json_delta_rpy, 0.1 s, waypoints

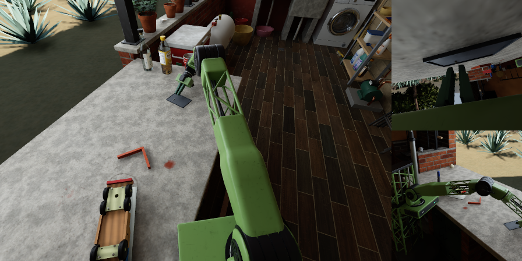R 990 181 27, -59 57 -57, -70 -72 0, 11. Base. Head -8 48. Camera 18 184 739, 66 -9 -74, -14 -99 0

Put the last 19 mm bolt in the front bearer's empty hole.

{"arm": {"position": {"x": -16.7, "y": 17.2, "z": -6.4}}, "base": {"forward": -0.1, "left": 0.0, "turn_left": 0.0}, "head": {"pan": 1.0, "tilt": 0.1}}
